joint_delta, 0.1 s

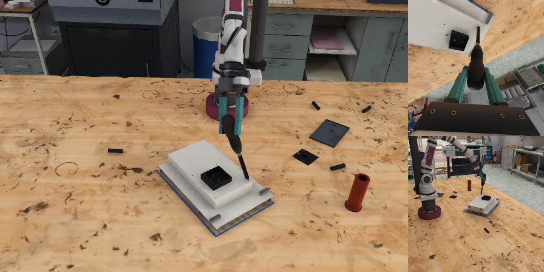R joints 0 11 115 -8 24 30, 465 -6 237, 55 -1 -83, 49 82 31, 36. Camera 1276 -46 815, -80 -3 -60, -4 100 0

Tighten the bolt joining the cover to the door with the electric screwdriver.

R499500501499498503464
